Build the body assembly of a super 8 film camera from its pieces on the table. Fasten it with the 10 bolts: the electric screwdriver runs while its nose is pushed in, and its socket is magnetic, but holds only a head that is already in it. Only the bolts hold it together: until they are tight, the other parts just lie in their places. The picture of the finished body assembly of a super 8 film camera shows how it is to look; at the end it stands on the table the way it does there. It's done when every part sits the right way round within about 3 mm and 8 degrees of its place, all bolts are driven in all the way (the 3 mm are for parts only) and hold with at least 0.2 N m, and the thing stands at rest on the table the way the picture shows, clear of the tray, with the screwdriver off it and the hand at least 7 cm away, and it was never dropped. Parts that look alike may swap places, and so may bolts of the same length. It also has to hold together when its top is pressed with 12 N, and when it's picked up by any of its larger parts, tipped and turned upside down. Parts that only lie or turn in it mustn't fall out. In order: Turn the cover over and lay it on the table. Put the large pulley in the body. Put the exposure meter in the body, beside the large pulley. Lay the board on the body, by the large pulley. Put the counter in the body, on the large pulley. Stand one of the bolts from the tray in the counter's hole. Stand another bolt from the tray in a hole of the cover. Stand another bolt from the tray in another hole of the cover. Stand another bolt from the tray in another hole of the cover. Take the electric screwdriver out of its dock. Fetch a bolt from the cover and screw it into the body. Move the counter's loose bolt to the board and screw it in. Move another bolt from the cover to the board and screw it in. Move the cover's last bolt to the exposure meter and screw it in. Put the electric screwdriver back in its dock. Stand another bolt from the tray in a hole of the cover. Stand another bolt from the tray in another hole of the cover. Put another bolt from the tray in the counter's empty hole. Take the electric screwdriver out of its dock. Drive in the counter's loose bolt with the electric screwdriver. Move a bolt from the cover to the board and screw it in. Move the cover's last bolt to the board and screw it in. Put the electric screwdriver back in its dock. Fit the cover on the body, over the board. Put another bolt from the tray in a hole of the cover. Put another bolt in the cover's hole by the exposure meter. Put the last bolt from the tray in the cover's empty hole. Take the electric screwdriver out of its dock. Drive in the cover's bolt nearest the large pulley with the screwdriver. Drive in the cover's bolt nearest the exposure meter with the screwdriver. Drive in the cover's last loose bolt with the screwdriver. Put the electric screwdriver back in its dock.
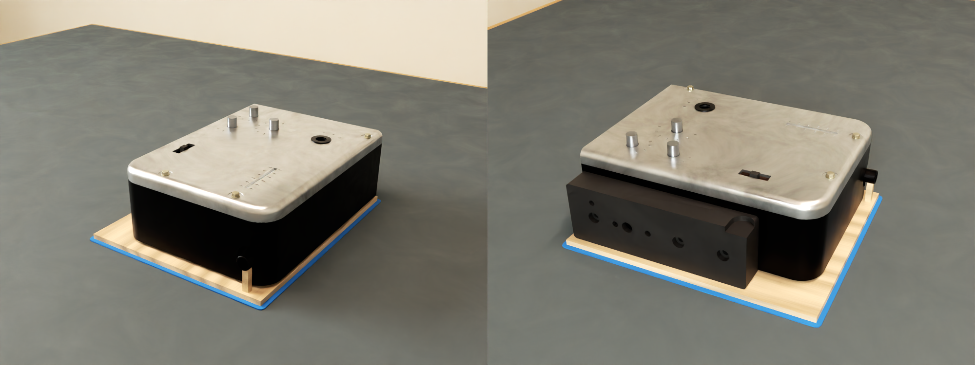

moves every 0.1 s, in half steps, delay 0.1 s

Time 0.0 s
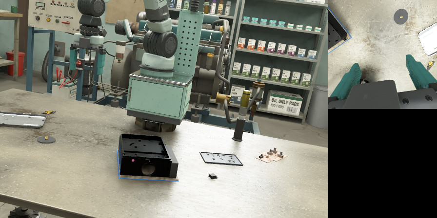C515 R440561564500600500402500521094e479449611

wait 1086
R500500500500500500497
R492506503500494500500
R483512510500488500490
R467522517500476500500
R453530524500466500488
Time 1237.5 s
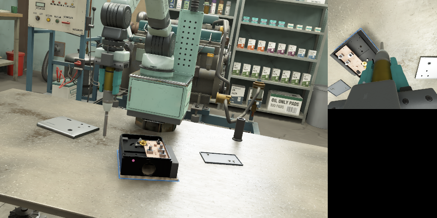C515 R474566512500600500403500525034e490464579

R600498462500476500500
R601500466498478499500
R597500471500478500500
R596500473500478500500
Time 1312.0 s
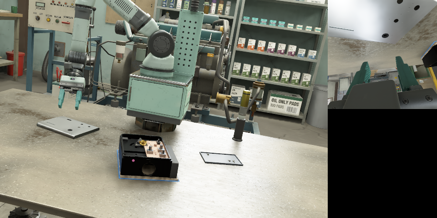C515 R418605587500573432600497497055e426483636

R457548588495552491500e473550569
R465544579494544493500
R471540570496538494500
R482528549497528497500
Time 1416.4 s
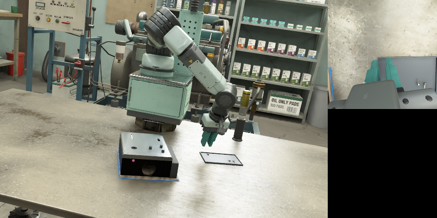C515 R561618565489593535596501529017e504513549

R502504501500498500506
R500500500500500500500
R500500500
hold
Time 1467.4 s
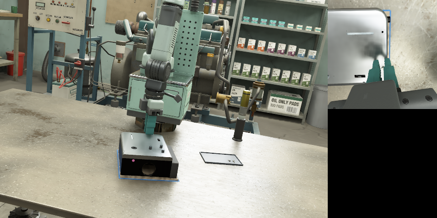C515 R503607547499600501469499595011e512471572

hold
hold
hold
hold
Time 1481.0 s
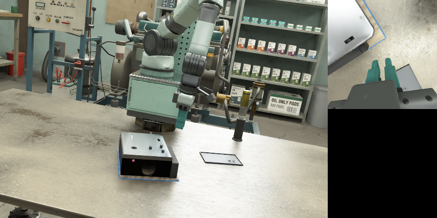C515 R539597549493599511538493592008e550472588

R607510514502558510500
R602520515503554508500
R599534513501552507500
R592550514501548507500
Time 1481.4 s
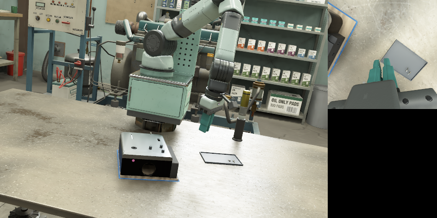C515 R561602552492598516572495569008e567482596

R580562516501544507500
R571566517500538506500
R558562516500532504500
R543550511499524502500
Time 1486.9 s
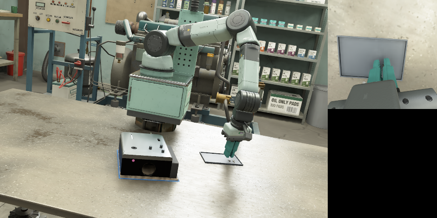C515 R582624557493598520594500534008e580504597

hold
R500502500
hold
R500500500500502500500
hold
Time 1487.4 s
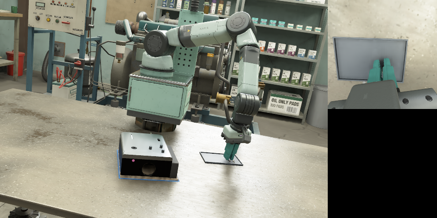C515 R582625557493598520595500532008e580504597

hold
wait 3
R502502501
hold
R500504500
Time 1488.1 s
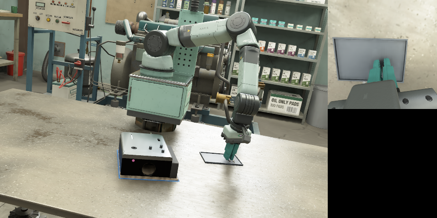C515 R582625557493598520595500532008e580504597

R500506500
R500506500
R500506500
R500500500
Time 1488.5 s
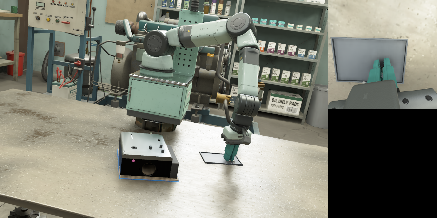C515 R582626557493598520595500532009e580505596

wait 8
R500500500500500500492
hold
hold
hold
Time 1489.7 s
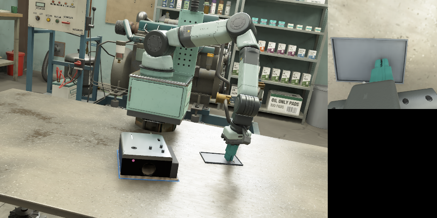C515 R582626557493598520595500532002e580505596

hold
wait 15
R500498500
R500494500500498500500
R498490499500492500500
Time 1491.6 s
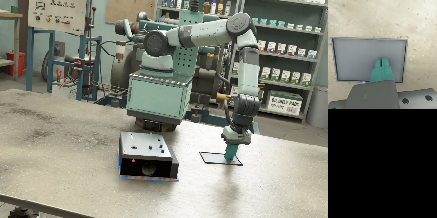C515 R582626557493598520595500532002e580505597

R496488500500482500500
R493490501500468500500
R489494500500456500500
R488498497500450500500
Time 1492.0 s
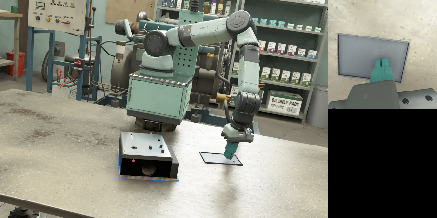C515 R580624557489598518585500552002e580502597

R488500497500450500500
R492504499500460500500
R494508498500470500500
R496510498500484500500
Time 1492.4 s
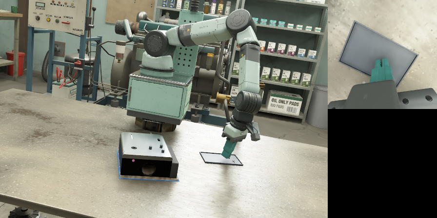C515 R579624557485598514567500574002e580502598

R498508499500494500500
R500506500
hold
hold
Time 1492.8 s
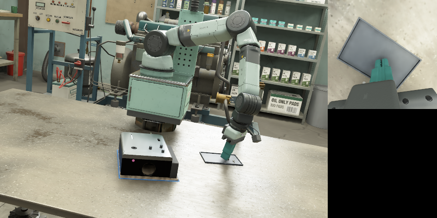C515 R578626557484598514563500577002e580503597

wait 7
R500502500
R500504500
R500506500
hold
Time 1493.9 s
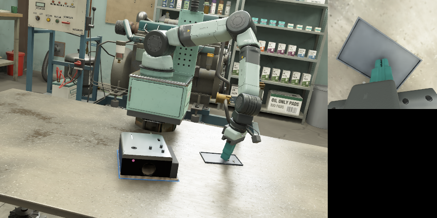C515 R578626557484598514564500577002e580503597

R500500500
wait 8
R500500500500500500514
R500500500500500500510
hold
hold
hold
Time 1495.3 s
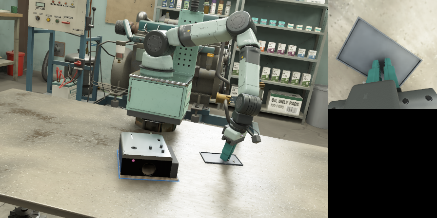C515 R578626557484598514564500577012e580503597

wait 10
R500496500501498503500
R500490500502498505500
R501482498507498509500
R502476496512498514500
R503476497511498515500
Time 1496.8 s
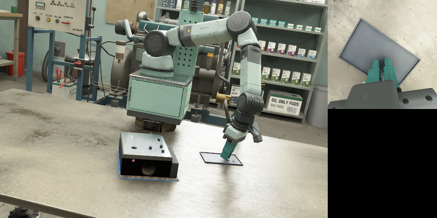C515 R579623556479596517562500578012e581505598

R504480500512498514500
R502486501507498509500
R498494499503500503500
hold
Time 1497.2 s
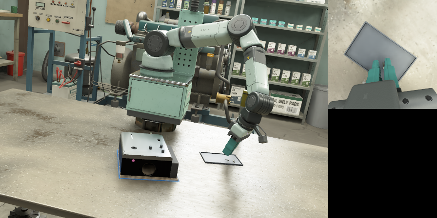C515 R579619556471593522561500579012e582507598

R500500500
hold
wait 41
R500502500501500503500
R500502500506500507500
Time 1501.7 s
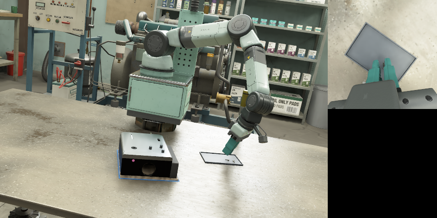C515 R579619556471593523562500579012e582507598

R502504501512500514500
R501508498517500522500
R501510498521500528500
R501510498526502532500
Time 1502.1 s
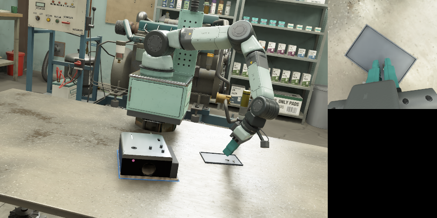C515 R579621556459586531561500579012e583518595

R501510498526502532500
R501510498520500526500
R501510498513500516500
R500508500508502508500
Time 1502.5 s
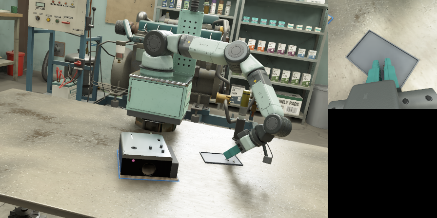C515 R580622556443570544562501579012e580536588

R500506500
R502502501502500501500
hold
hold
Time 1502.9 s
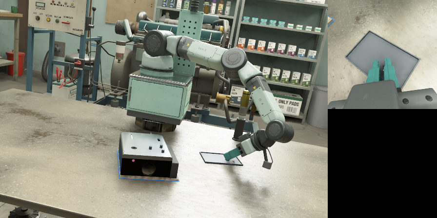C515 R580623556442567546562500578012e579539587

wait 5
R500502500
R500504500
R498506499
R498508499
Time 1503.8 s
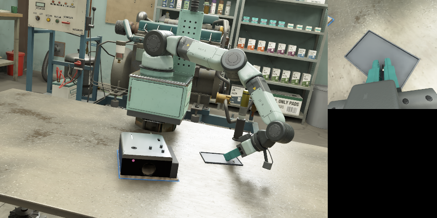C515 R580624556442567546562500578012e579539586

R500506500
R500500500
hold
hold
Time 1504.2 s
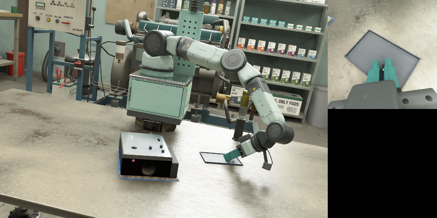C515 R580624556442567546562500578012e578540586

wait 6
R500500500500500500488
hold
hold
hold
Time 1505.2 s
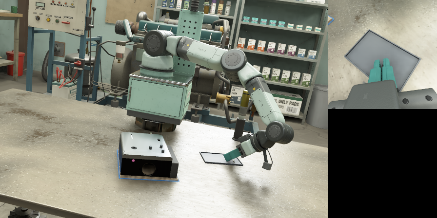C515 R580624556442567546562500578006e579540586

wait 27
R500494500
R500486500
R497472497
R492458494500498496500
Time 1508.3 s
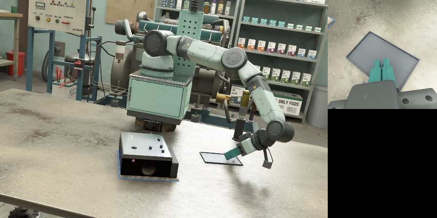C515 R579621555442567546562500578006e579537587

R483444484500496489500
R472436473502494484500
R458430461503492477500
R448430454503492473500
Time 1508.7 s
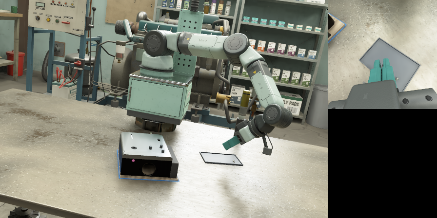C515 R572606549450574544557490581006e578520586

R439434449502490468500
R434440446501488466500
R429452442498488464500
R425466441496488464500
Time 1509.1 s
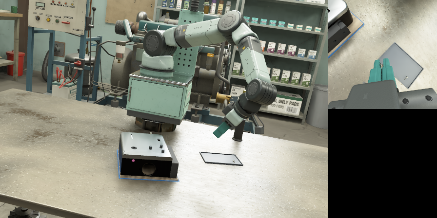C515 R560595538465584542548478585006e567501580

R418482442496488462500
R416492446495486461500
R412496446493486460500
R417500450490488461500
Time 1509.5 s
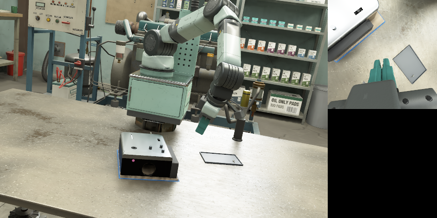C515 R542593526487592536531469590006e549491571

R413502449488488462500
R412502450486486462500
R411504454485486463500
R407508457484488465500
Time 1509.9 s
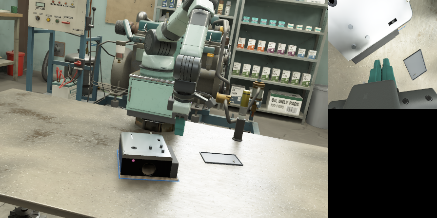C515 R523593515511596527513472595006e527487563

R407512459482488464500
R407514459482488466500
R406516461479486467500e394528479
R404516464478486469500
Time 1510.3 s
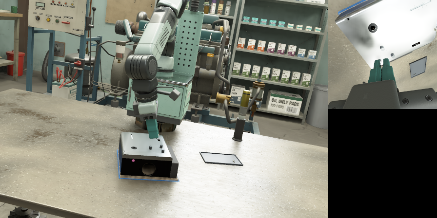C515 R503596506533593516498484599006e503491558

R411518469479488472500
R418520474480490474500
R435522479482492480500
R452524486487494484500
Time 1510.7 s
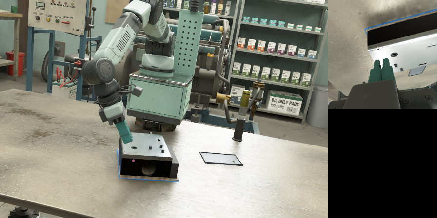C515 R485600501549587506489500599006e483500556

R475520492
R490516498497500497500
R500508500
hold
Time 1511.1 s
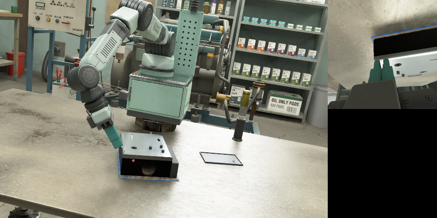C515 R482604500553585504488503599006e479504556

hold
R500500500
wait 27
R502502501
R504504502
R507506503
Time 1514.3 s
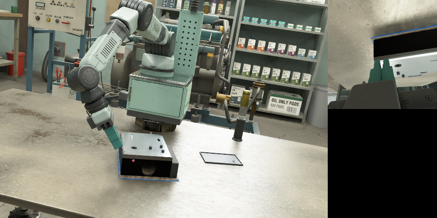C515 R482604500553585504488503599006e479504556

R508506501
R508504501
R508506501
R506506500
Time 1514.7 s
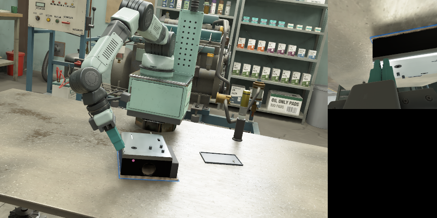C515 R484605500553585504488503599006e480504555

R502506501
R500506500
R500506500
R500506500
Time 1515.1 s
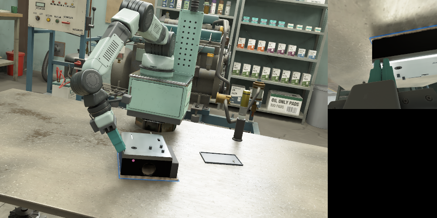C515 R484607500553585504488503599006e480505555

R500506500
hold
hold
hold
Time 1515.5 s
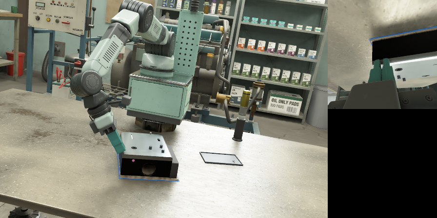C515 R484608500553585504488503599006e479506555

hold
hold
hold
hold
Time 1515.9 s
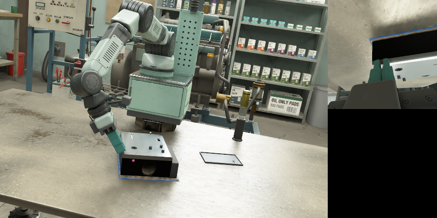C515 R484608500553585504488503599006e479506555

hold
R500500500500500500514
R500500500500500500504
hold
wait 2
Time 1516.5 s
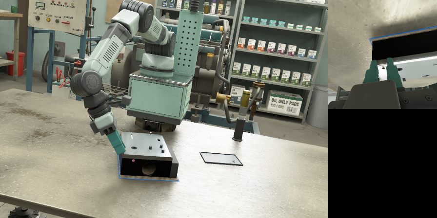C515 R484608500553585504488503599012e479506555

hold
hold
hold
hold
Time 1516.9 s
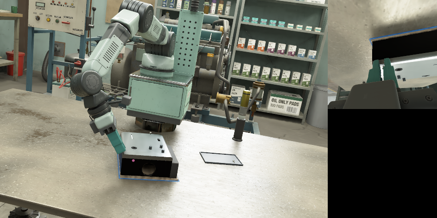C515 R484608500553585504488503599010e479506555

hold
hold
hold
hold
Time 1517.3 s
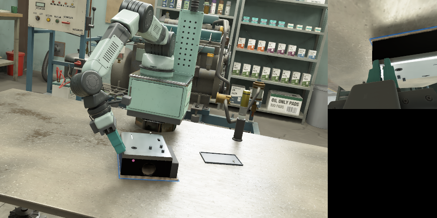C515 R484608500553585504488503599010e479506555

hold
hold
hold
hold
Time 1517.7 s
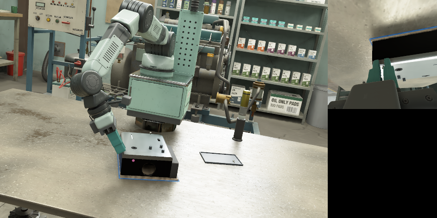C515 R484608500553585504488503599010e479506555

hold
hold
hold
R500494500
R498488499
